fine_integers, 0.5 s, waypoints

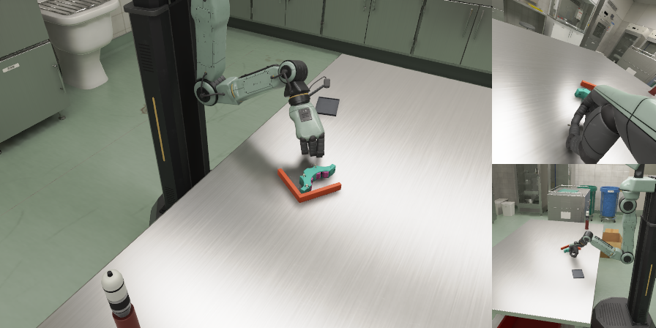R 463 -113 758, 17 7 -98, 51 -86 3, 0, tips 23 48 128, 25 63 131, 8 53 80, -13 50 71. Base. Camera 694 -1130 1542, -33 71 -63, 91 41 -1
46259,-11329,75751,-29947,-8191,-2911,0,2257,4751,12837,2506,6308,13070,829,5311,8029,-1328,5029,7113,0,0,0

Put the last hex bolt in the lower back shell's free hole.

46583,-11385,78497,-29882,-8642,-2664,0,2258,4905,12736,2504,6223,13067,830,5260,8288,-1329,4980,7275,1,1,-3
